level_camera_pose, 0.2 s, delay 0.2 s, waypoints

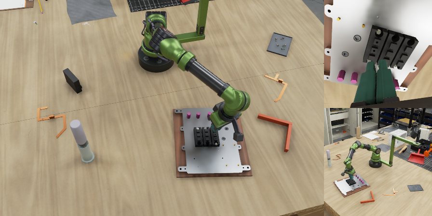R 200 934 628, -12 97 22, -87 0 -48, 6. Camera 1033, 0 79 61, 100 0 0
R550733407488597522413500452006

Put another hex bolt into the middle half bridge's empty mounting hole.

R544742396499596529400500496000
